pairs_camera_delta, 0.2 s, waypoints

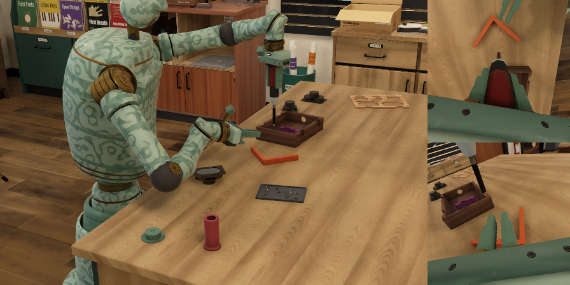R 143 -31 2050, 86 3 51, 47 32 -82, 9. L 208 -203 2053, 3 93 37, -65 -26 71, 31. Base. Camera 855, -3 -93 -38

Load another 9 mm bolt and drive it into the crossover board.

R: position x=+0 y=-4 z=+7 rotation rx=+3.5 ry=-0.9 rz=+4.0 grip=+1 | L: position x=+30 y=-9 z=+38 rotation rx=-0.4 ry=-13.7 rz=-5.8 grip=-13 | base forward=+0 left=+1 turn_left=+0.0
